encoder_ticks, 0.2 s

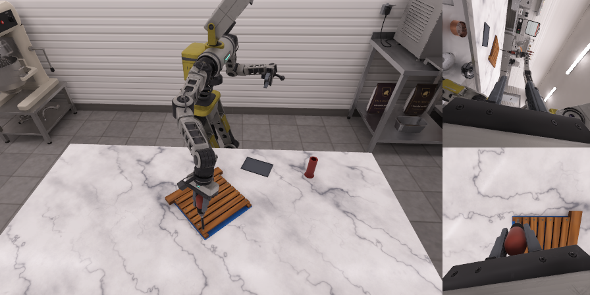R joints 73 86 -79 38 -96 80 64, 253 -785 192, -7 -19 -98, -94 34 0, 32. L joints -10 33 5 115 123 -80 -165, 309 142 238, 0 -100 1, 0 1 100, 40. Torso joints 435. Base. Camera 524 -1324 987, -25 72 -65, 95 32 -1
2878,3027,1145,2485,950,2955,2772,32,1939,2428,2108,3361,3446,1133,165,40,435,0,0,2048

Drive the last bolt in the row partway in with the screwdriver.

2868,3024,1140,2481,960,2946,2772,0,1939,2428,2109,3361,3446,1132,165,40,435,0,0,2048
